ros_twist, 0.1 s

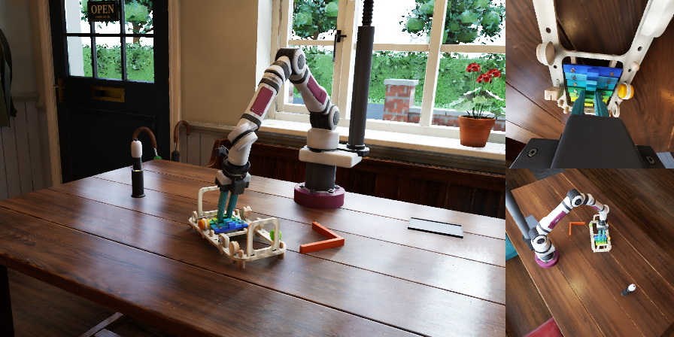R 415 -117 54, -18 -31 -93, 86 -51 0, 17. Camera 1375 488 471, -85 -46 -24, -49 87 3

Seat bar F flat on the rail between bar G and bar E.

twist: {linear: {x: 0.001, y: 0.000, z: -0.006}, angular: {x: 0.00, y: 0.00, z: 0.00}}
gripper: {position: 0.007}
